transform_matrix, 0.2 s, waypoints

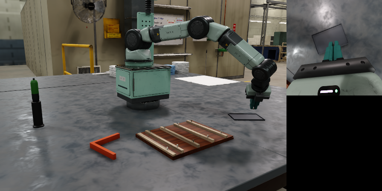R 486 331 74, -40 39 -83, 67 74 2, 6. Camera 1164 -663 371, -85 48 -22, 50 87 0
matrix: -0.620 0.673 -0.403 0.486 0.546 0.739 0.394 0.331 0.563 0.024 -0.826 0.074; gripper: 0.006

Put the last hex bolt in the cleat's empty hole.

matrix: -0.731 0.561 -0.389 0.483 0.475 0.827 0.300 0.295 0.490 0.034 -0.871 0.087; gripper: 0.000
